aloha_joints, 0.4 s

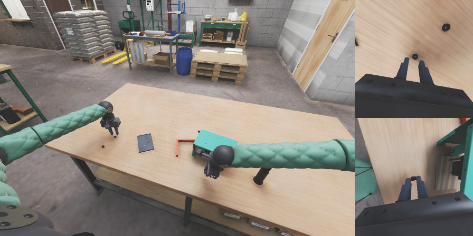R joints 81 33 -113 122 -129 59 7, 587 18 74, 22 24 -95, 97 5 24, 15. L joints 27 67 -38 88 70 -81 31, 697 669 34, 0 0 -100, -32 95 0, 26. Torso joints 743. Base. Camera 144 32 754, 74 24 -63, 31 -95 0
[0.475, 1.173, -0.662, 1.531, 1.222, -1.407, 0.533, 0.24, 1.416, 0.570, -1.964, 2.135, -2.248, 1.038, 0.129, 0.14, 0.743, 0.000, 0.000, 0.000]

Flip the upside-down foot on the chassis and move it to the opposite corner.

[0.475, 1.171, -0.662, 1.525, 1.222, -1.407, 0.529, 0.24, 1.240, 0.721, -1.906, 2.110, -2.220, 0.676, 0.153, 0.12, 0.743, 0.000, 0.000, 0.000]
